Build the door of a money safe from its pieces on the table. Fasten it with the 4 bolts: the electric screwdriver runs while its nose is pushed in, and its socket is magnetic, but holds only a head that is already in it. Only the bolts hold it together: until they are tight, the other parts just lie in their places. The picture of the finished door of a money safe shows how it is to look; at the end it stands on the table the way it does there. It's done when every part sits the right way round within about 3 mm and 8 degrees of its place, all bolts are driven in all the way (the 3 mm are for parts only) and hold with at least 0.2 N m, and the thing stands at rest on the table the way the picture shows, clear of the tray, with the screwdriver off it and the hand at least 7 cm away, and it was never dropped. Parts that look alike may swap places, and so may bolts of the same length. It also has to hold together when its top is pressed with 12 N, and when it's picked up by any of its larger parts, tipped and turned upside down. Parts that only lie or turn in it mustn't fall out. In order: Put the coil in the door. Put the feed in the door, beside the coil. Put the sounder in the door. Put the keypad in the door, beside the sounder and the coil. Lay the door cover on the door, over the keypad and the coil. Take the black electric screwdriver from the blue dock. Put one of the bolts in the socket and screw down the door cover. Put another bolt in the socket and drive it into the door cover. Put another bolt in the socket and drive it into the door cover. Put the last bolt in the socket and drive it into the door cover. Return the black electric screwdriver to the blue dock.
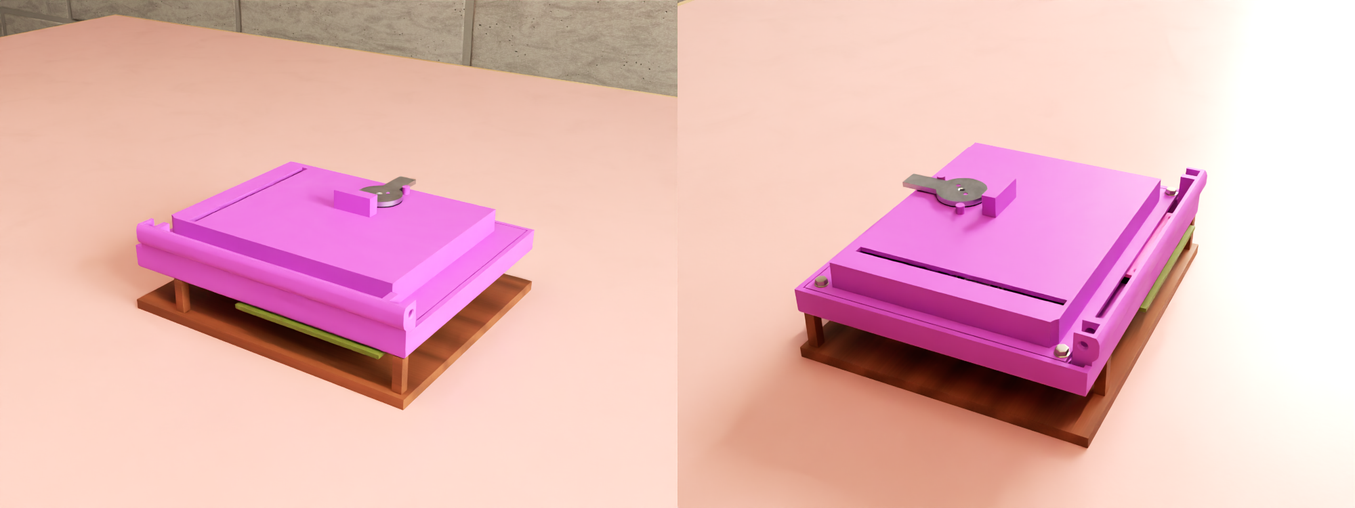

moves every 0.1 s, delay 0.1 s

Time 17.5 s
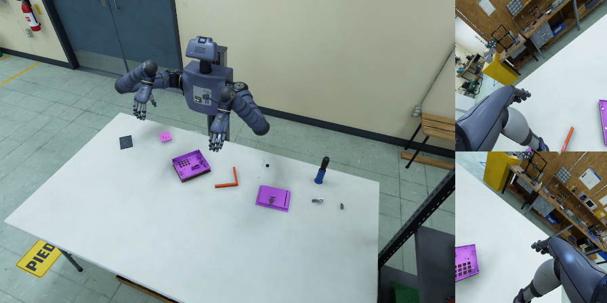C546 R398726544500600500462500408096t515488623i521606624m504606625r487607622l472604602e352724602 L487729491500600500538500593096t515512623i521394624m504394625r487393622l472396602e544742530

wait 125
R500499500 L500499500
R500496500 L500496500
R500491500e500491500 L500491500e500491500
R500485501e499484500 L500485501e501484500
R500480501e499479500 L500480501e501479500
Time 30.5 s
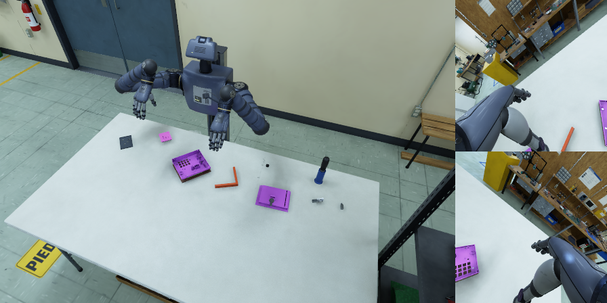C546 R398723544500600500462500408096t515488623i521606624m504606625r487607622l472604602e352720602 L487726491500600500538500593096t515512623i521394624m504394625r487393622l472396602e544738530

R500476501e500475500 L500476501e501476500
R500472500e500471500 L500471500e500471500
R500468500e500468500 L500468500e500468500
R500466500e499466499 L500466500e500466500
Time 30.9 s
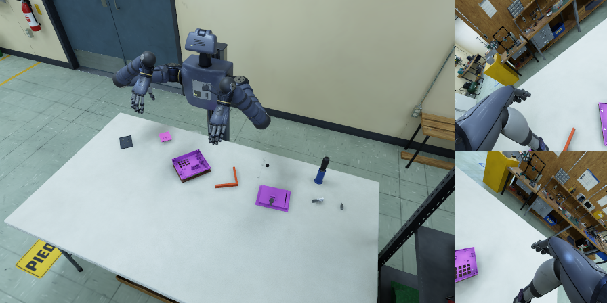C546 R398712544500600500462500408096t515488623i521606624m504606625r487607622l472604602e352708602 L487714491500600500538500593096t515512623i521394624m504394625r487393622l472396602e544726530

R500464500e499464499 L500464500e501465500
R500464501e498463498 L500465500e501465500
R500466501e496464497 L500466500e501466500
R500468500e495465496 L500467500e501468499
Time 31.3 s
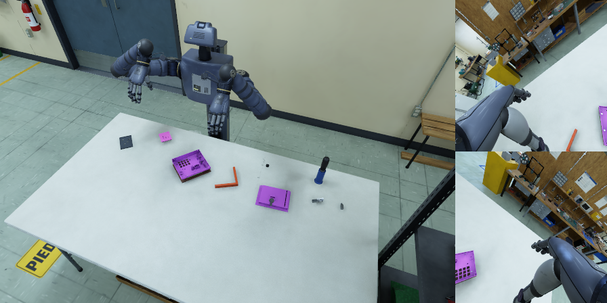C546 R398696544500600500462500408096t515488623i521606624m504606625r487607622l472604602e353693603 L487699491500600500538500593096t515512623i521394624m504394625r487393622l472396602e544711531

R500470500e494467495 L500470501e501471499
R500474500e494471494 L500474501e501474498
R500479500e493475493 L500478500e501479498
R500484500e493480494 L500484500
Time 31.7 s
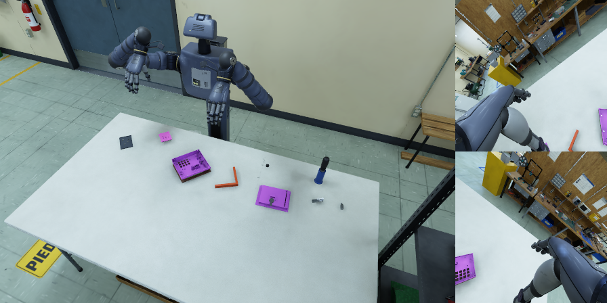C546 R398684544500600500462500408096t515488623i521606624m504606625r487607622l472604602e354682603 L487686491500600500538500593096t515512623i521394624m504394625r487393622l472396602e544699531

R500489500e493485494 L500490500
R500495500e494492494 L500495500e500496498
hold
hold
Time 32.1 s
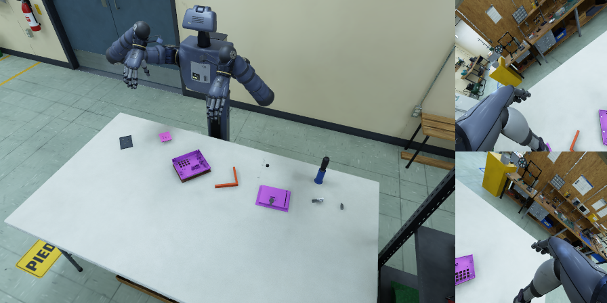C546 R399680544500600500462500408096t515488623i521606624m504606625r487607622l472604602e353678603 L487682491500600500538500593096t515512623i521394624m504394625r487393622l472396602e544696531

hold
hold
hold
hold
hold
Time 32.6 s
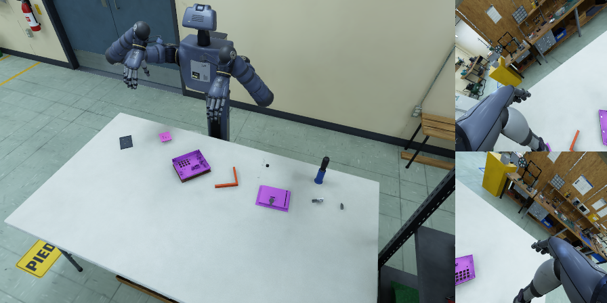C546 R398680544500600500462500408096t515488623i521606624m504606625r487607622l472604602e353678603 L487683491500600500538500593096t515512623i521394624m504394625r487393622l472396602e544696531

hold
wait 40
Ri498500500m500488501r500494501l500499500
Ri496500500m500457488r500467498l502482507
Ri495500500m502442464r502439474l505451500
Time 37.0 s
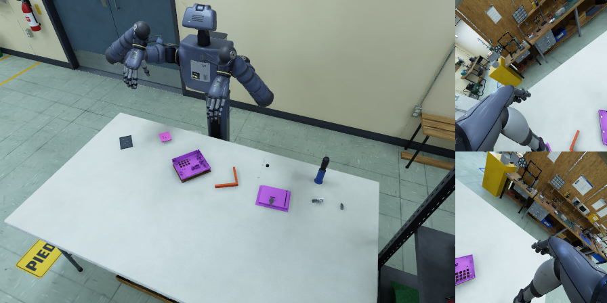C546 R398680544500600500462500408093t515488623i519605624m504587624r487594623l472599605e353678603 L487683491500600500538500593096t515512623i521394624m504394625r487393622l472396602e544696531

Rm502458455r502446453l507438474
Ri498500500m502482467r504472453l505458454
Rl503485462
Rm500498493r500499492l500501483
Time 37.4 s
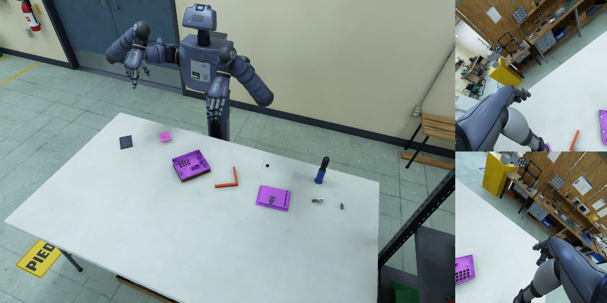C546 R398680544500600500462500408072t515488623i515605624m506544579r490540572l478538566e353678603 L487683491500600500538500593096t515512623i521394624m504394625r487393622l472396602e544696531

Rr500500494l500501494
Rm500500497r500501496
Rr500500498
Rr500500499l501500499
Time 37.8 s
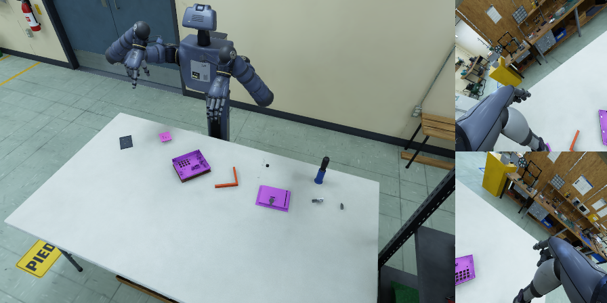C546 R398680544500600500462500408072t515488623i515606624m506544575r490540566l479539560e353678603 L487683491500600500538500593096t515512623i521394624m504394625r487393622l472396602e544696531

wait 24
R499502500500499499500
R497505499501498498500
R495509499501497497500e496512501 L500500500
R493512498501496496500
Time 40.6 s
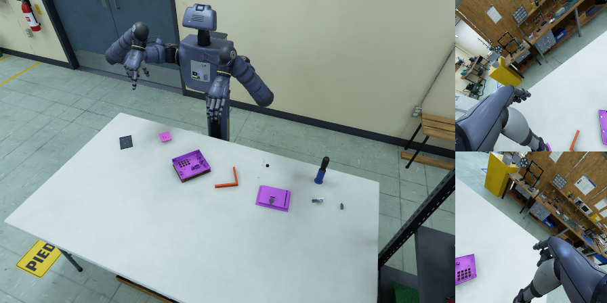C546 R397682544502600501464502407072t515488623i515606624m506544575r490540566l479539560e351681603 L487683491500600500538500593096t515512623i521394624m504394625r487393622l472396602e544696531

R492515498501495495500e493521502
R490517498502495494500
R488520498502494494500e491528506
R486523499501494493500e491533508
